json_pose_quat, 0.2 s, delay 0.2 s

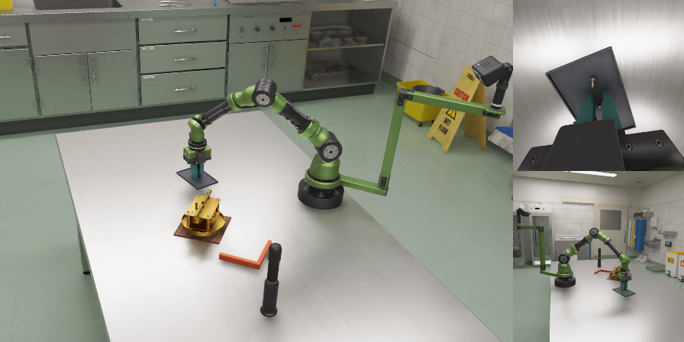R 94 -467 15, -1 -1 -100, 77 -64 0, 15. Camera 1715 333 1079, -82 -28 -50, -36 93 7
{"arm": {"position": [0.094, -0.467, 0.015], "rotation": [0.001, 0.905, 0.425, -0.004], "gripper": 0.015}}

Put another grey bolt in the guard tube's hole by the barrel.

{"arm": {"position": [0.093, -0.467, 0.013], "gripper": 0.012}}
